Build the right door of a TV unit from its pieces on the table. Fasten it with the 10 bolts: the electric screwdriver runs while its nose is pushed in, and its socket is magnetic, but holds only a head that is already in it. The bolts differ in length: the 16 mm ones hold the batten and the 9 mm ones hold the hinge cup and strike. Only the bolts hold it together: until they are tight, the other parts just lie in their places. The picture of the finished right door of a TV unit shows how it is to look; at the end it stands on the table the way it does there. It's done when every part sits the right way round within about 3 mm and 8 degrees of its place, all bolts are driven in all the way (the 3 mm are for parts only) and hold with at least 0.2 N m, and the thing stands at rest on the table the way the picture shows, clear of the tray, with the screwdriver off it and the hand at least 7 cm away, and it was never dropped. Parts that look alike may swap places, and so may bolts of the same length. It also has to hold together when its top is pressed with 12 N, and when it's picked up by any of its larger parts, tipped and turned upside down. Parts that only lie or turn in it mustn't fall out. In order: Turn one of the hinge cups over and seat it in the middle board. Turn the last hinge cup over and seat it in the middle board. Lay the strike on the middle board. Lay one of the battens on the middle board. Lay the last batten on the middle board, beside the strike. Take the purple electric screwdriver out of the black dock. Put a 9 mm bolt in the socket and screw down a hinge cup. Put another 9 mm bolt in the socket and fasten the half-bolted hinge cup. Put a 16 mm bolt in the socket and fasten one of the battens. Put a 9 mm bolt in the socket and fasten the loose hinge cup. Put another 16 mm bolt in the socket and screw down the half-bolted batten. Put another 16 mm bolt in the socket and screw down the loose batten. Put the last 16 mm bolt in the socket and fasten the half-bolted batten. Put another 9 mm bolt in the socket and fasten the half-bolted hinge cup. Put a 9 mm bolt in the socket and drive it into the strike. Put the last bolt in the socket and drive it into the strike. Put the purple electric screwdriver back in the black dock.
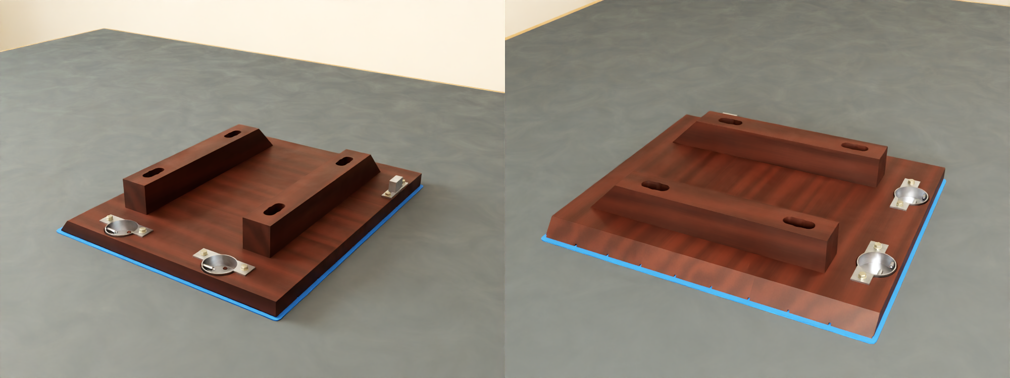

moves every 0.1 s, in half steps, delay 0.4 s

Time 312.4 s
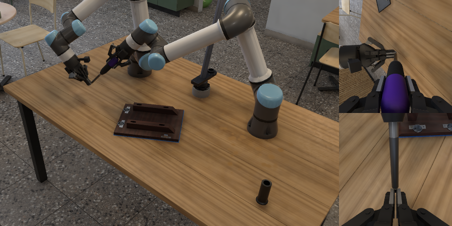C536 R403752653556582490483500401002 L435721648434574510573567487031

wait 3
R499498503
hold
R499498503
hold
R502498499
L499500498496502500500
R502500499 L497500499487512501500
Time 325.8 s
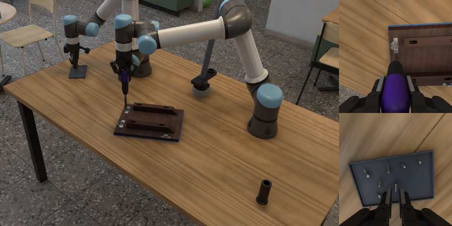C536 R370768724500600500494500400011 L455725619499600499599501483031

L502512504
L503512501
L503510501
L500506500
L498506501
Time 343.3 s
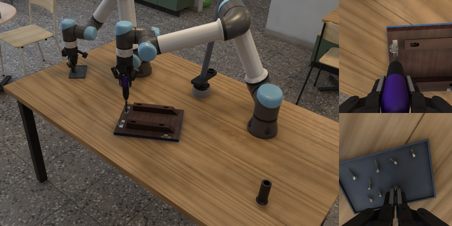C536 R367774722500600500484500401002 L455733620499600499598501483031

R547482406495500469500 L473464537504500527500
R549480405495502469500 L462480551506500537500
R548478408493502470500 L456498562507500545500
R546480408492500468500 L451504566508500551500
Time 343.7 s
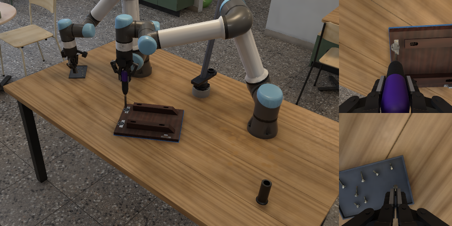C536 R372769711510599499484500401002 L454724621497600499598502483031

R545482407492500468500 L449504565509500553500
R544482409492502468500 L453506561508500551500
R541482413493502470500 L464506552507500543500
R544482409493502470500 L475506542506500532500
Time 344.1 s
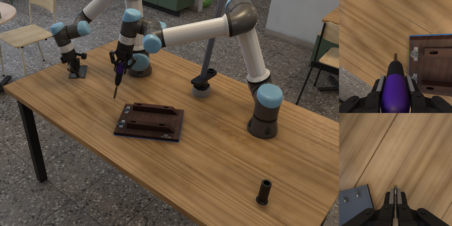C536 R381765691531595496484501401002 L447720631473596503595527483031

R546482413494502472500 L484504527506500522500
R543480430496502478500 L493500514
R535480451495502485500
R523482474
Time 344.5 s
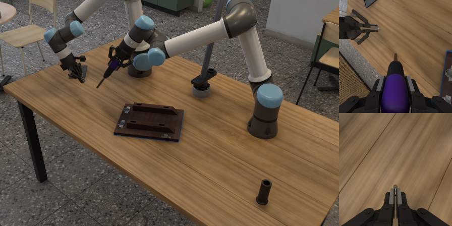C536 R391761671551586492484500401002 L437721644441580508579559486031

R513488490498500496500
R505494497 L500500500499500503500
hold
hold
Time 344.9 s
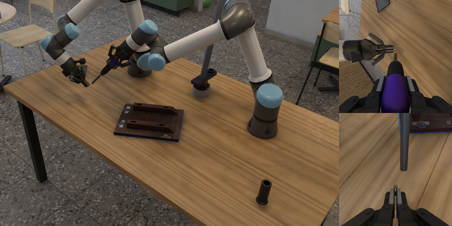C536 R400757656563577489483500401002 L435722648434574510573567488031

L500498500500500500500
hold
hold
hold
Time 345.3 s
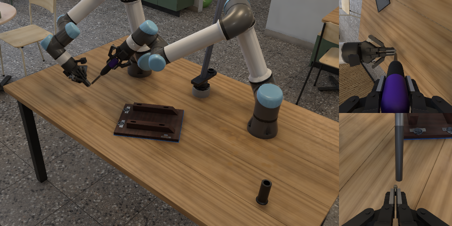C536 R401755655564576489483500401002 L435722648433574510573567487031

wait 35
R502498495
R504496489
R506494489
R504494494
R504496498
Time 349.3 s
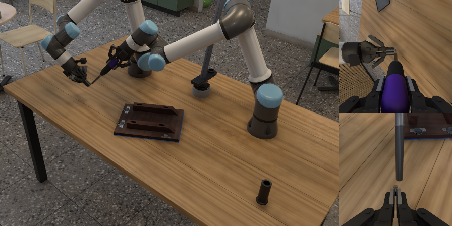C536 R401755655564576489483500401002 L435722648434574510573567487031

R504496500
hold
R503498501
R503498501
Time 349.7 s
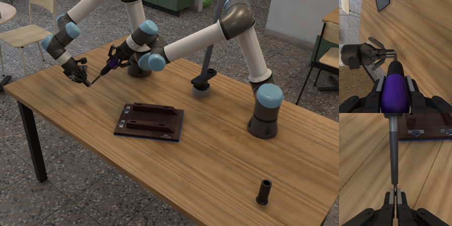C536 R402754653564576489483500401002 L435722648434574510573567487031

R503498501
hold
hold
hold
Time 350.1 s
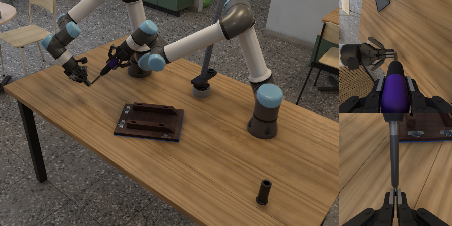C536 R403754653564576489483500401002 L435722648434574510573567487031

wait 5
R502498499
hold
L500500500496504500500
R502498499 L498500501486516502500
L500502500478524504500
L503500501476528505500
L501500502476528505500
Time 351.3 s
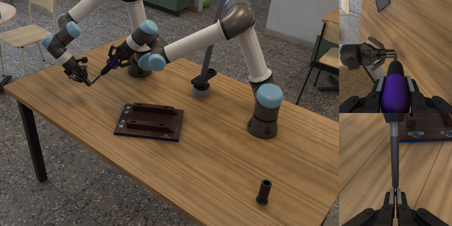C536 R403753653564576489483500401002 L435722648434574510573567487031

L500500500475528503500
L500500500477526502500
L500500500477526502500
L498500501486518502500
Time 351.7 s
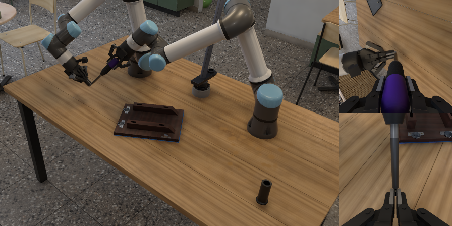C536 R403753653564576489483500401002 L435722648433574510568566467031

L498500501504496500500
L498500501516482497500
L499500503516480497500
L501500502513488499500
